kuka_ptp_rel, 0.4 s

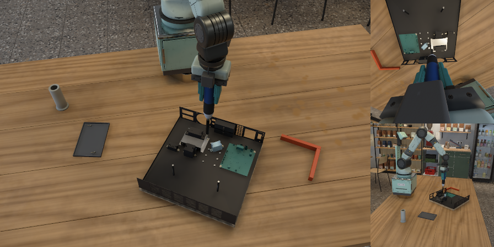R joints 16 27 23 116 -16 40 42, 419 -11 242, -1 0 -100, -42 -91 1, 32. Camera 1050 -164 892, -64 8 -76, 15 99 -2

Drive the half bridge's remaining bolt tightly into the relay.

PTP_REL {A1 -2.61, A2 2.05, A3 -2.44, A4 0.21, A5 -0.24, A6 -2.54, A7 6.55}
GRIP(0.9)
